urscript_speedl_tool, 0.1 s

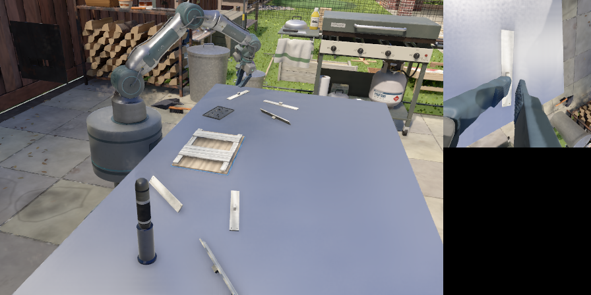R 117 602 1967, -21 94 25, -60 -33 73, 13. Base. Camera 668, 2 45 89, 100 -4 0

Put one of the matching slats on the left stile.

speedl(in_tool([-0.001, -0.011, 0.028, -0.18, 0.18, -0.49]), a=5)
rq_move(218)
set_base([0.000, 0.000, 0.00])
